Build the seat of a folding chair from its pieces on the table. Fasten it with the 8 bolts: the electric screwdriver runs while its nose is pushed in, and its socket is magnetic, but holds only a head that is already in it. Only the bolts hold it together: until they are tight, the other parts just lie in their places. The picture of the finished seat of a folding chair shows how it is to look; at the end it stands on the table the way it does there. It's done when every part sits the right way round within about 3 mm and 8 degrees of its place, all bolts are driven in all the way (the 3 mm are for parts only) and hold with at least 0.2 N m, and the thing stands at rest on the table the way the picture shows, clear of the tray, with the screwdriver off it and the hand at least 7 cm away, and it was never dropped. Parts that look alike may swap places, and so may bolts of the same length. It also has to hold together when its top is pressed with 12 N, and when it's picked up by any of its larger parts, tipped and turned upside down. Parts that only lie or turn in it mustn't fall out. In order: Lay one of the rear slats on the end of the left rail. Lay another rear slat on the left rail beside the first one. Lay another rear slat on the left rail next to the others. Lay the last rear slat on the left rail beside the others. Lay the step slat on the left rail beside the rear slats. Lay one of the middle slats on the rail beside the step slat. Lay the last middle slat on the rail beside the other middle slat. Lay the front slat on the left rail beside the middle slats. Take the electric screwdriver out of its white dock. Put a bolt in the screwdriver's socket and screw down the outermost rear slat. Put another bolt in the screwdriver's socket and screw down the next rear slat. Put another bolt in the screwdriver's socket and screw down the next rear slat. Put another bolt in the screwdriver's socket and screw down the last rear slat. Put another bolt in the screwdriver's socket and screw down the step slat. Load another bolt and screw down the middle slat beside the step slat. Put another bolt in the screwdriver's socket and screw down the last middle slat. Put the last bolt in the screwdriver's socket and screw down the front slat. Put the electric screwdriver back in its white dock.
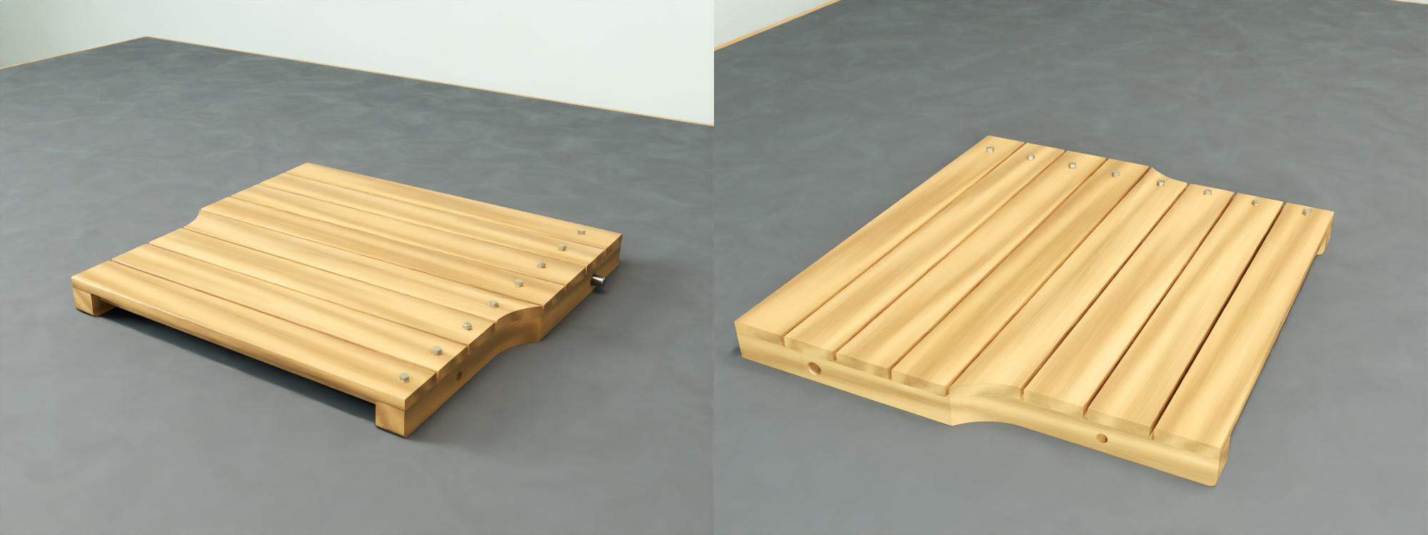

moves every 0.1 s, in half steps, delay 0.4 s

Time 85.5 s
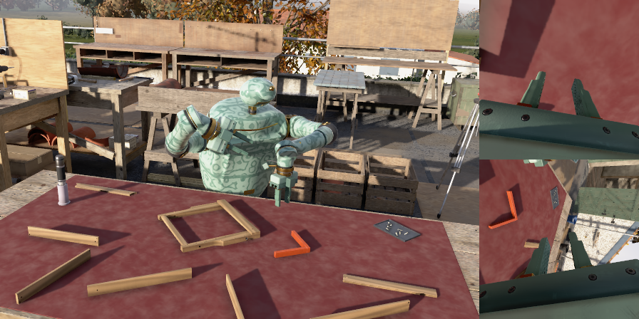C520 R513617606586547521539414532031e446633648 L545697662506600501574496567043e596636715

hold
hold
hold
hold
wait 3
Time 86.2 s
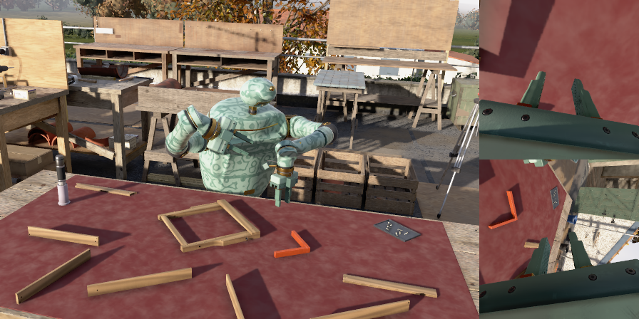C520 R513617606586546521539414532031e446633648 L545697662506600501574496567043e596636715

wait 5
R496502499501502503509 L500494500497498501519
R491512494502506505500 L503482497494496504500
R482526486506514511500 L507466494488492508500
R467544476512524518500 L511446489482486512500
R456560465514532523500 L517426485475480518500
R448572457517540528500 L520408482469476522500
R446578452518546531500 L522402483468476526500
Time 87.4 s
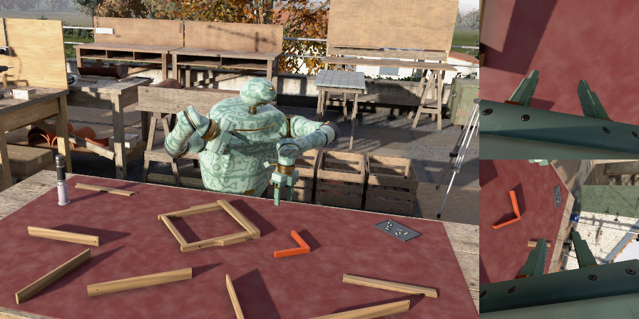C520 R511621604585550518544415528040e444634648 L546693661502600496572501570062e598635717

R446580452517548528500 L523408486471478525500
R446580452516548526500 L522422487476480523500
R442578451514550523500 L515442491482486517500
R440576450513552522500 L509464495489492511500
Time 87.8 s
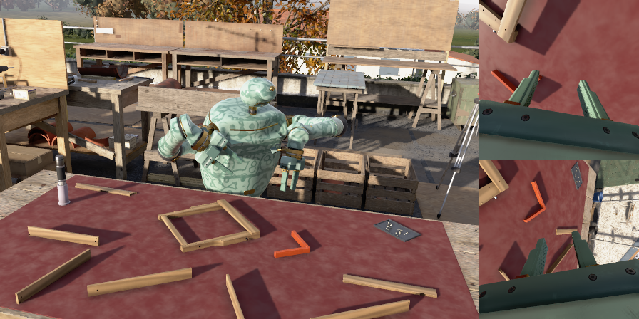C520 R501636594576565501565424501040e437638649 L550674656489596474557527578062e610628725

R438578451511554522500 L503484497494496504500
R438580451508554518500
R438582451505556515500 L500498500
R437580453503558514500
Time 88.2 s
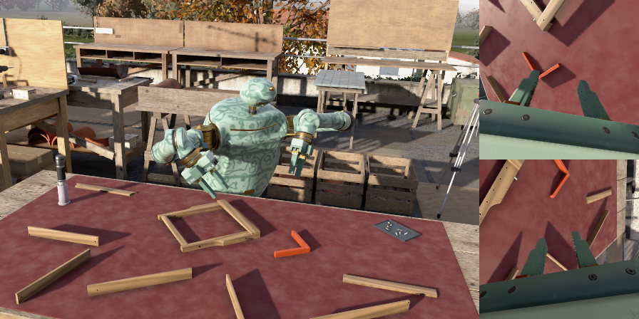C520 R488657579557580481570440462040e431643651 L554660654481589458543546578062e616626731

R439578454502558512500
R443576455498554510500
R447574455497550507500
R456566460496542505500
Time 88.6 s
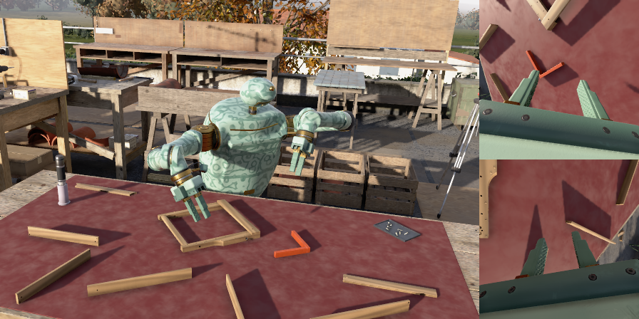C520 R475673568539586466557449435040e427649653 L554660653481589458543546578062e616626732

R467558474496532505500
R479546487497520503500
R491530494499508502500
R498516499
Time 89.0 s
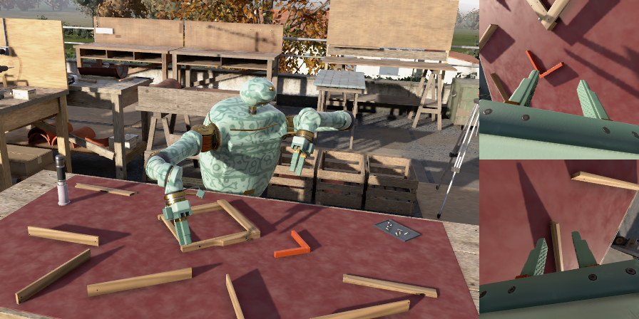C520 R463690558519587454532450419040e427655653 L554660653481589458543546578062e616626731

hold
hold
hold
hold
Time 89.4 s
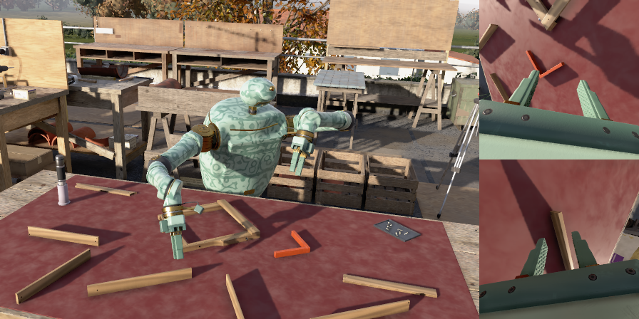C520 R460698555514587452525450417040e428658653 L554660653481589458543546578062e616626731

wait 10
R500500500
R501504498
R502510494
R504518491
R506522490
R507524488
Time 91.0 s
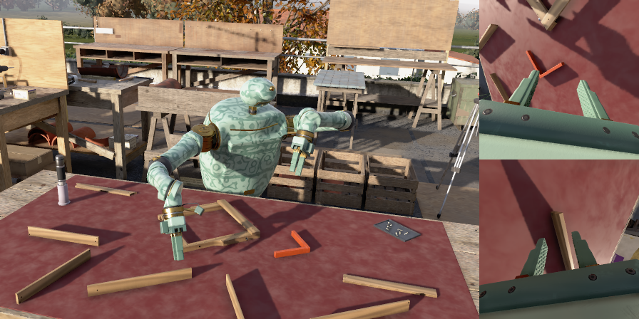C520 R460699555514587452525450417040e428659653 L554660654481589458543546578062e616626731

R505524487
R504518491
R500512494498502499500
R501506496
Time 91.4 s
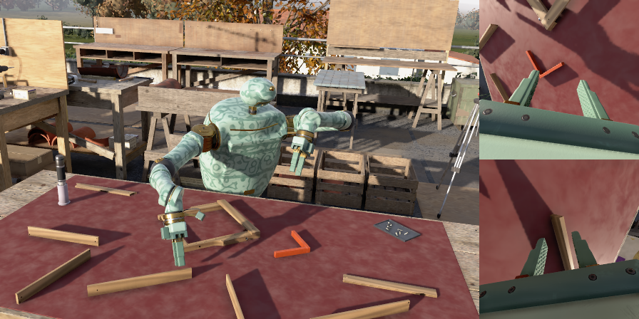C520 R461703553514587452525450417040e432660651 L554660654481589458543546578062e616626731

hold
hold
R497496501499500502460
hold
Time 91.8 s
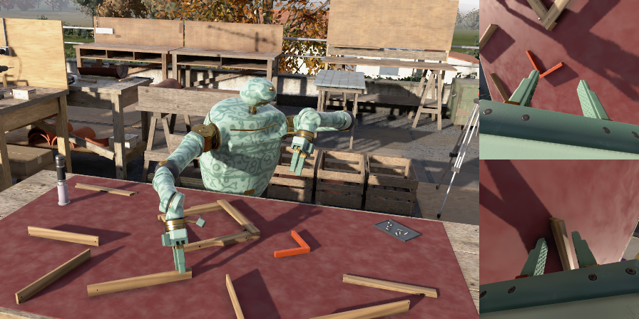C520 R462707551514587452524450417040e435662651 L554660654481589458543546578062e616626731

R499498502500500500500
hold
hold
hold
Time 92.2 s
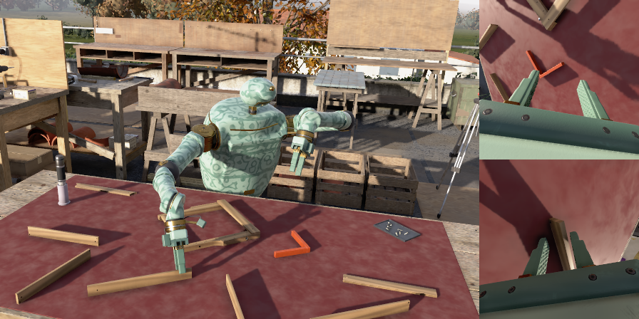C520 R462707551513586452525450417007e435661651 L554660654481589458543546578062e616626731

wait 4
R500492500
R500484500
R501470503500498500500
R503456508
R510446517504490501500
R518442531507480503500
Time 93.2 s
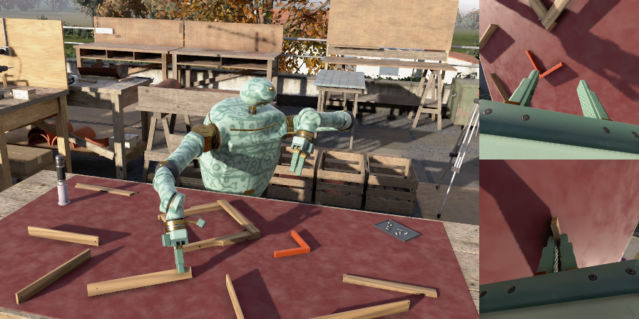C520 R462706551513587452525450417007e435661650 L554660653481589458543546578062e616626731

R530442549511470504500
R544446567515458506500
R553450577517450507500
R553456582517448505500
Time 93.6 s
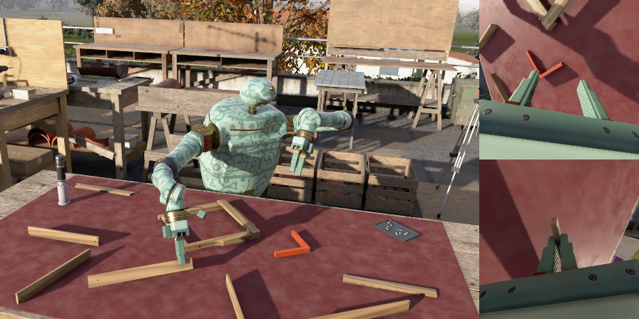C520 R464696553515587454530452418007e433656651 L554660653481589458543546578062e616626731

R553460582519446501500
R552464584518444499500
R552470584515446495500
R551474587514446493500
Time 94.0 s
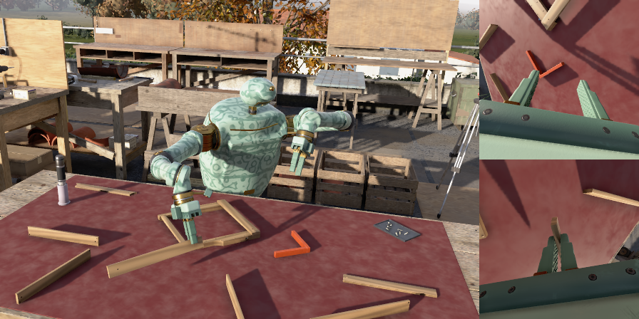C520 R474685568523592469557461427007e430651652 L554660654481589458543546578062e616626731

R549476587515446491500
R551480587513444488500
R552482586512446486500
R552484586512448481500
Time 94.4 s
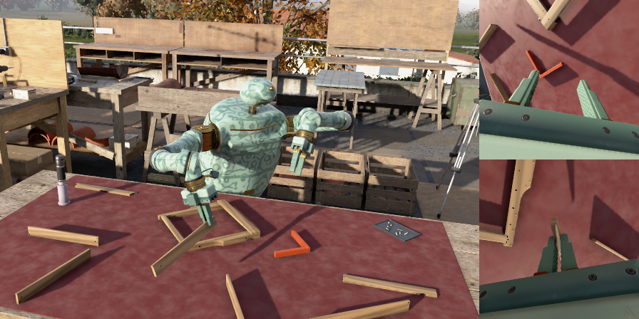C520 R488678590534594495583467455007e429648652 L554660653481589458543546578062e616626731

R552486586511448478500
R550490585512448477500
R550492585510450474500
R550494585509452471500
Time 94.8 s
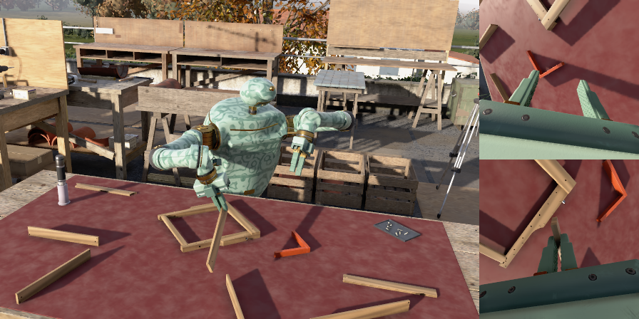C520 R499674610541589518591461488007e430648652 L554660653481589458543546578062e616626731

R550498585511454468500
R550502585512456466500 L500500500
R547506582510458465500 L497508497
R547510582509458463500 L493518491
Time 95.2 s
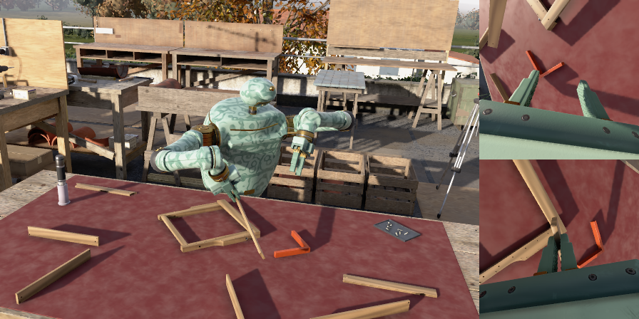C520 R509672630545579541581445518007e431651651 L554660653481589458543546578062e616626731

R545514576509462463500 L489530485
R538516567510470465500 L485542479
R529512551507478473500 L484548474
R521506534503484482500 L486550475
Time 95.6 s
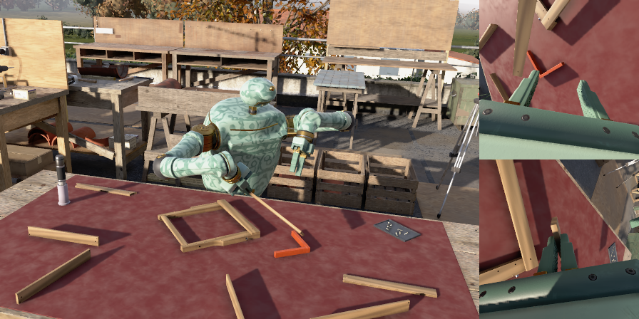C520 R517672646546566559559427535007e435658650 L554661653481589458543546578062e616627730

R512502518502492490500 L489544480
L489534485
R499500502501500498500 L492524488
R499498502 L494514493
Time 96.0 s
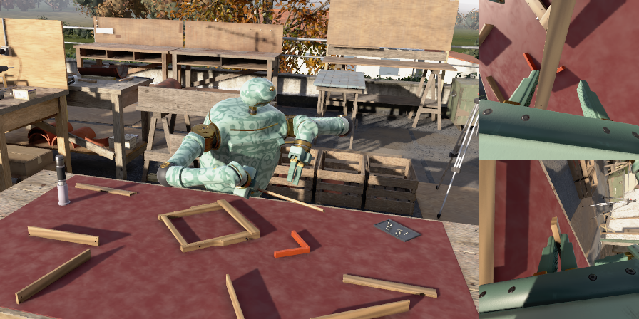C520 R524675660545552573531414541007e438665650 L550672647481589458543546578062e613633726

L499506497
L500502500
hold
hold
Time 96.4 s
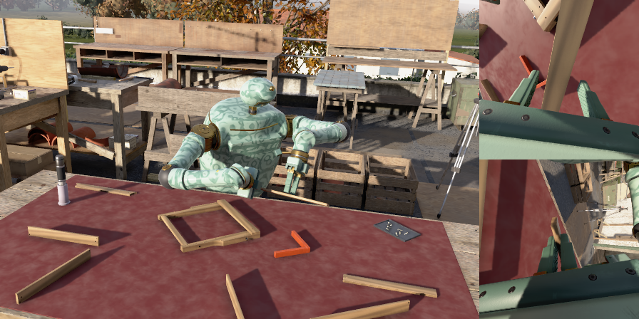C520 R524675661545550574529413541007e438666650 L549678644481589458543546578062e611637723

hold
B500500498
B500500489
B500500475
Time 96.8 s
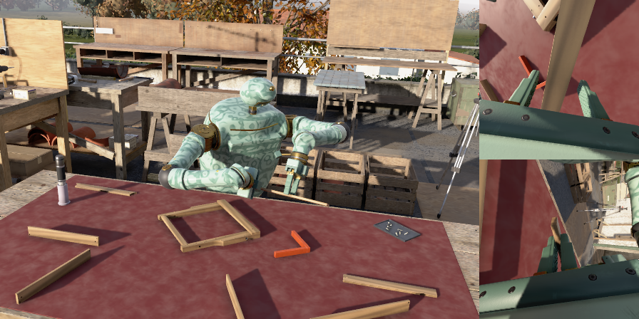C520 R524675661545550574529414541007e438666650 L549679644481589458543546578062e611637723

B500500462
B500500450
B500500440
B500500433
B500500429
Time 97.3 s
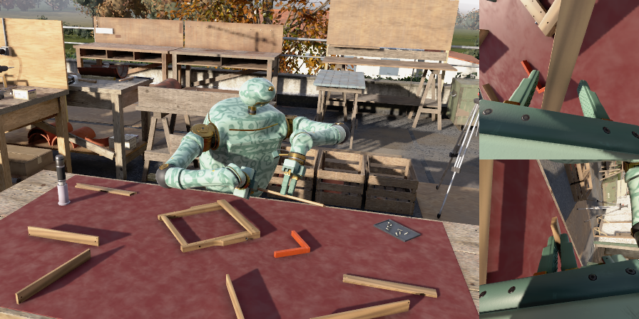C520 R518675659549550571532414539007e429666655 L541679641479589459547546575062e606637715

B500500428
B500500431
B500500437
B500500446
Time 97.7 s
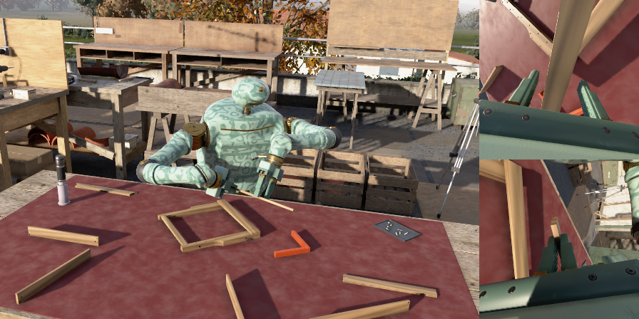C520 R494675657562550561538414532007e405666671 L513679635472589464560546565062e590637695

L501498503 B499500457
B499500469
B500500484
R502500501
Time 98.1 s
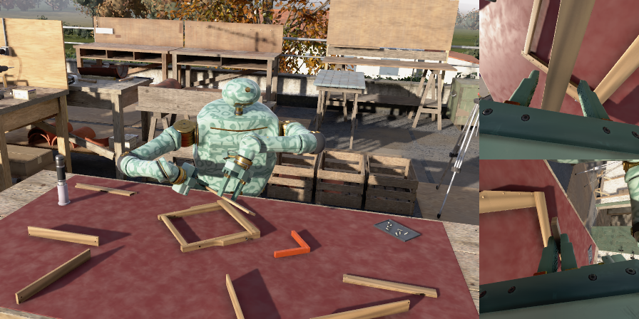C520 R466675661574550546544413523007e385666690 L480679634465589471573546551062e571637678

hold
hold
hold
hold
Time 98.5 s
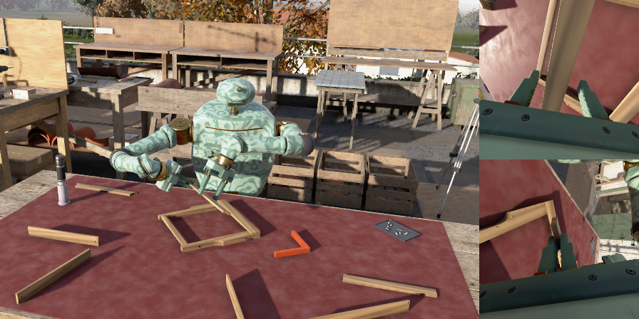C520 R459675663576550541546413520007e379666697 L471679636463589473576546546062e565637674

hold
hold
hold
hold
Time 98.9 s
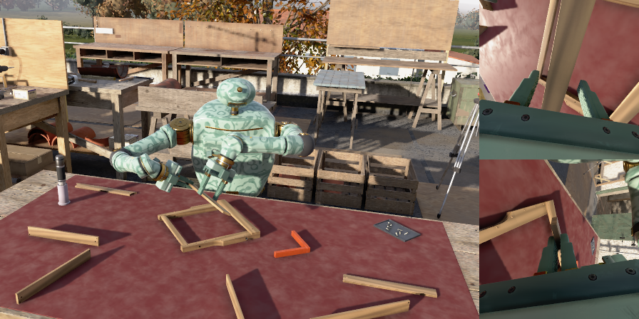C520 R459675663576550541546414521007e379666697 L472679636463589473576546546062e565637674

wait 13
L499496502
L497496501
L497496501499500502500
hold
hold
hold
L500498500500500500460
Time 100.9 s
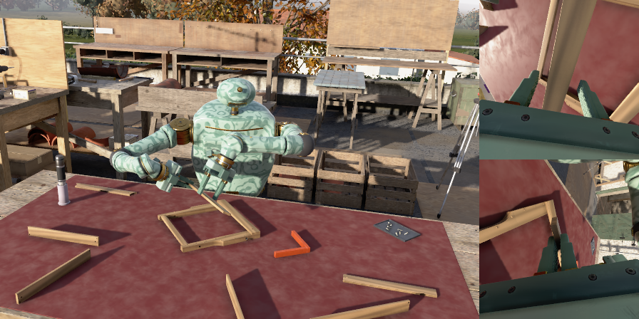C520 R459675663576550541546414521007e379666697 L471678636462589473576546546062e565637674

L500498500500500500460
L499498502500500500460
L501498503500500500490
L501500503500500500490
L499500502500500500490
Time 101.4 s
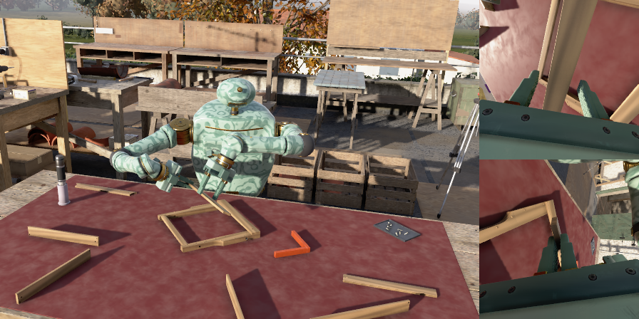C520 R459675663576550541546414521007e379666697 L471678636462588473575547546036e565637674

hold
L499498502
hold
hold
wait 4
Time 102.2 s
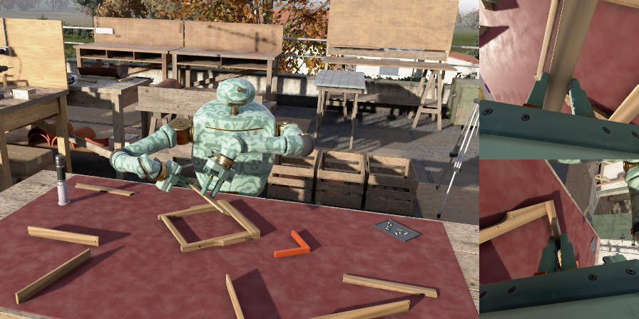C520 R459675663576550541546413520007e379666697 L471678636462588473575547546034e565637674

R502498501500500500525
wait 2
R499500502
hold
R496496500
R489492496
R478486489 L502498501
R467478485 L504500501501500498500
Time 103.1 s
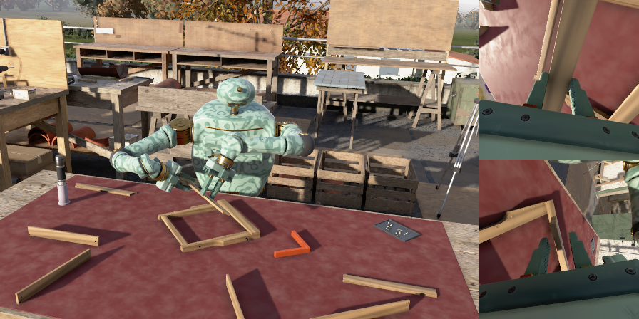C520 R459675663576550541546413520032e379666697 L471678636462589473576546546034e565637674

R454472481 L511510509506500491500
R440470478 L522520520509502484500
R427472477 L537534530514504471500
R419474480 L551546540521504459500
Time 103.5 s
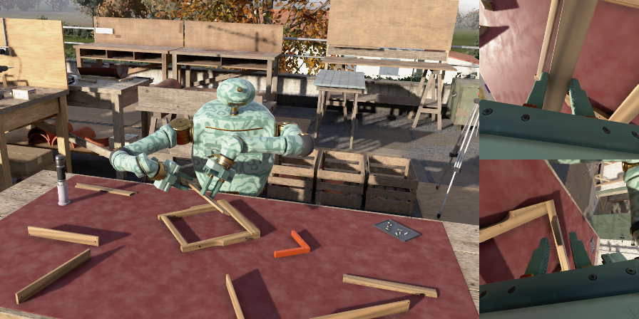C520 R454673660576550541546413520032e379663697 L472679636463589473576546546034e565637674

R422478484 L559550547526506452500
R432484486 L561552551527506450500
R453490489 L551552544524504458500
R468494494 L539550533518504466500
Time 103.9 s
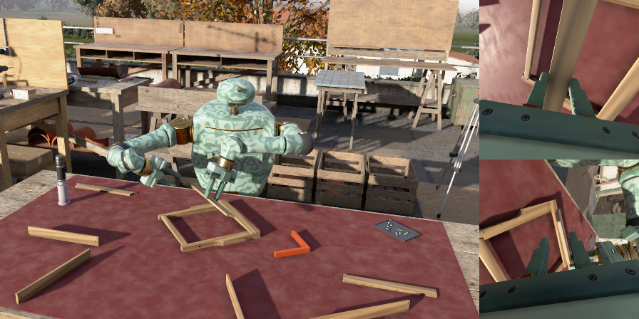C520 R441667656576550541546413520032e377657697 L478685641477595481583529548034e563634674

R486496498 L524544521511502478500
L511534509506500490500
L506524502
R500500500 L504514501
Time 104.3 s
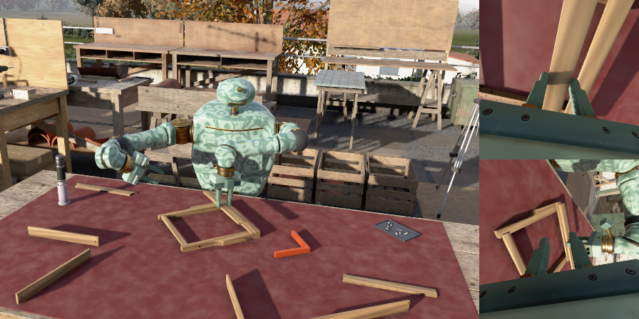C520 R428664653576550541546413520032e377652697 L490697651509600500588492547034e556633674

L502506501
hold
R501498503
hold
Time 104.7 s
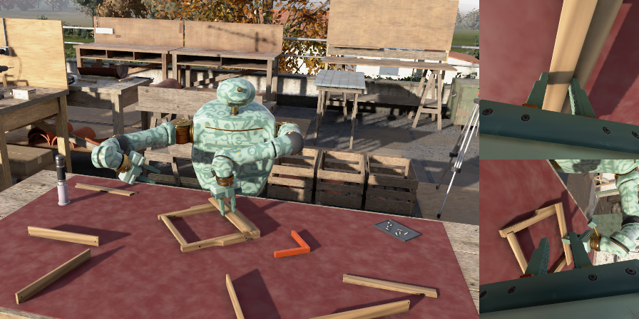C520 R427664652576550542546414520032e377651697 L492704652516599504587484546034e555636674

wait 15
L500500500
L500502500
L502506501
L501508503499500502500
L502508501
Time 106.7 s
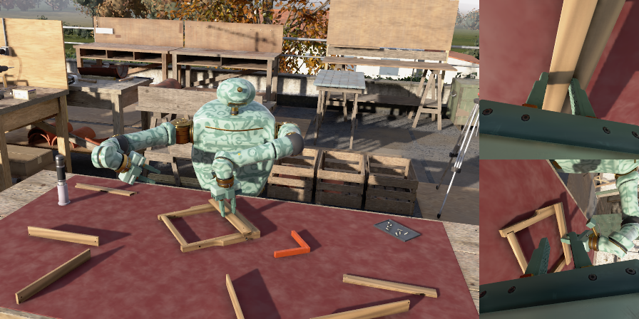C520 R427664652576550542546414520032e377651697 L492705652516599504587484546034e555637674

hold
L500502500
hold
hold
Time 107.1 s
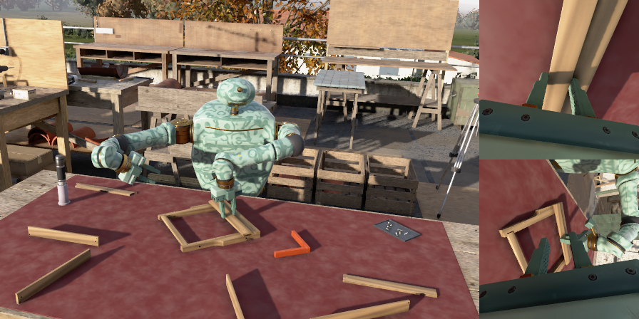C520 R427664652576550542546414520032e377651697 L492707652515599504588485546034e556638674

hold
hold
hold
hold
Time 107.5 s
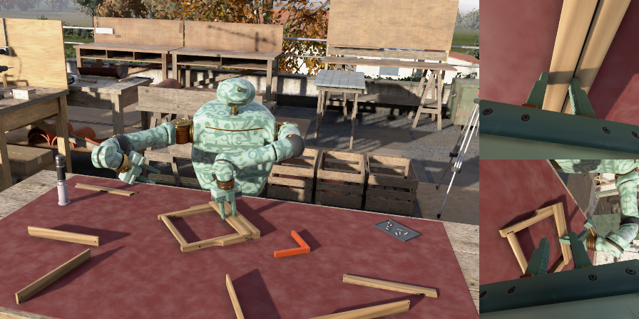C520 R427664652576550542546414520032e377651697 L492707652515599504588485546034e556638674

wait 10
L502498501500500500514
L502498501500500500509
hold
L499498502
hold
hold
hold
